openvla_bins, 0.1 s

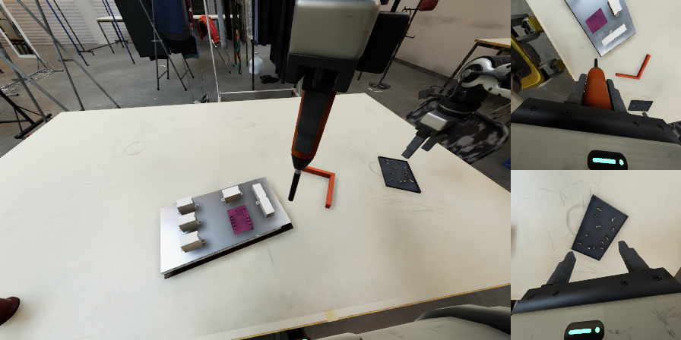R 485 -60 509, 0 69 72, 92 -28 27, 79. L 68 -47 215, 0 69 72, 45 -65 62, 34. Base. Head -8 46. Camera 432, 0 -69 -72

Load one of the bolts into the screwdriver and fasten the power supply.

129 129 131 128 115 114 91 128 128 128 128 128 128 0 128 128 128 128 128
